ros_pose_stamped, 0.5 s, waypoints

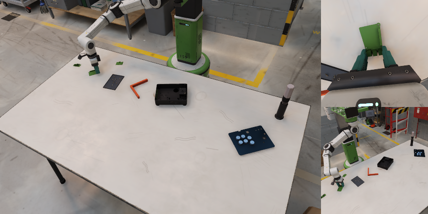R 639 -405 778, 0 0 -100, -67 -75 0, 43. Base. Camera 1633 825 1897, -56 -40 -73, -49 86 -9
pose: {position: {x: 0.6389, y: -0.4047, z: 0.7782}, orientation: {x: -0.934, y: 0.357, z: 0.001, w: 0.001}}
gripper: {position: 0.0434}
base: {forward: 0.0000, left: 0.0000, turn_left: 0.000}

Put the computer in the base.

pose: {position: {x: 0.6389, y: -0.4047, z: 0.8302}, orientation: {x: -0.935, y: 0.354, z: 0.002, w: 0.000}}
gripper: {position: 0.0334}
base: {forward: 0.0003, left: -0.0001, turn_left: 0.000}
